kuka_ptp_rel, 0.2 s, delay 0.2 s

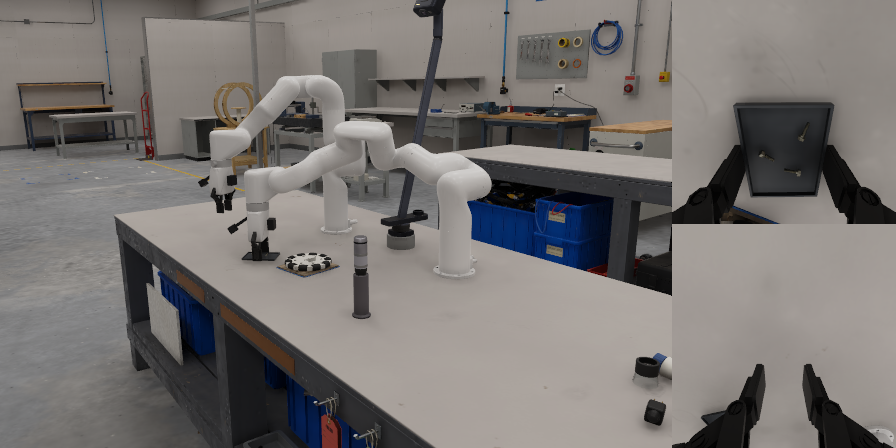R joints 53 2 -75 134 2 46 36, 460 -492 890, 1 0 -100, -87 -50 0, 40. L joints 87 69 -62 75 62 71 -20, 470 -171 782, -2 -1 -100, -67 -74 2, 78. Camera 1298 1582 1344, -53 -82 -24, -84 55 -2

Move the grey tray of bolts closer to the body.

L: PTP_REL {A1 0.00, A2 0.05, A3 0.10, A4 0.09, A5 0.04, A6 -0.15, A7 -0.05}
L: GRIP(68.1)
